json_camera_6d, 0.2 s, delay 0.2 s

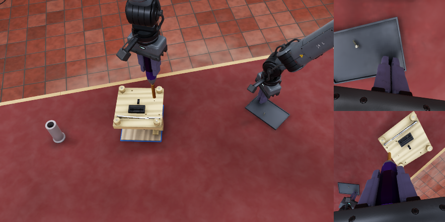R -48 -125 927, 4 55 84, -89 -37 28, 29. L 384 -49 1279, 3 54 84, -36 -78 51, 6. Base. Camera 1078, -4 -54 -84
{"right": {"position": [-0.048, -0.125, 0.927], "rotation": [-0.463, 0.752, -0.468, -0.885, -0.368, 0.284], "gripper": 0.029}, "left": {"position": [0.384, -0.049, 1.279], "rotation": [-0.931, 0.321, -0.172, -0.362, -0.777, 0.515], "gripper": 0.006}, "base": [0.000, 0.000, 0.000]}

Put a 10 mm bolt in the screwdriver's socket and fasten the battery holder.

{"right": {"position": [-0.048, -0.126, 0.927], "rotation": [-0.463, 0.752, -0.469, -0.885, -0.368, 0.284], "gripper": 0.019}, "left": {"position": [0.371, -0.041, 1.268], "rotation": [-0.932, 0.321, -0.172, -0.362, -0.777, 0.515], "gripper": 0.000}, "base": [0.000, 0.000, 0.000]}
